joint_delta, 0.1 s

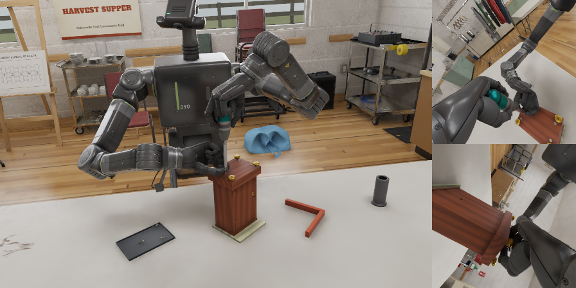R joints 51 26 -45 96 112 -55 -139, 495 53 205, 56 80 -20, -82 58 0, 0, tips 18 41 106, 19 53 107, 6 45 63, -11 43 56, -22 42 51. L joints 87 24 -45 84 99 -95 -26, 487 52 344, 1 -8 -100, -4 100 -8, 27, tips 16 -28 124, 24 -70 125, 6 -71 125, -10 -43 56, -22 -42 51. Torso joints 247. Base. Camera 1331 -71 654, -91 10 -40, 13 99 -5

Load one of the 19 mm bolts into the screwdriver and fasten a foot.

Rt501505498i501495497m500500500r500500500l501500500 L499500500500499501499485t500484495i499507498m501509497r500500500l500500500 B500500500
